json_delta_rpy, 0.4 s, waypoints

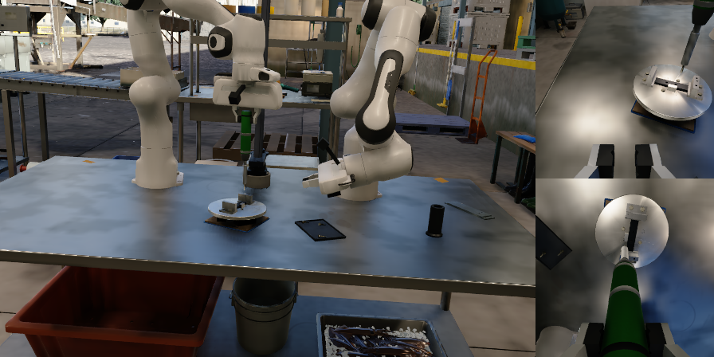R 393 -6 1069, 2 -1 -100, -26 -97 0, 30. L 502 176 923, -1 -96 -29, -100 1 -1, 15. Camera 1883 149 1309, -96 -6 -27, -7 100 4

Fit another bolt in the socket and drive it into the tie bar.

{"right": {"position": {"x": -7.0, "y": -15.5, "z": -33.5}, "rotation": {"roll": -0.2, "pitch": 0.5, "yaw": 0.0}, "grip": 0.00}, "left": {"position": {"x": 27.5, "y": 23.9, "z": -33.6}, "rotation": {"roll": 31.6, "pitch": -1.2, "yaw": -1.1}, "grip": 0.20}}
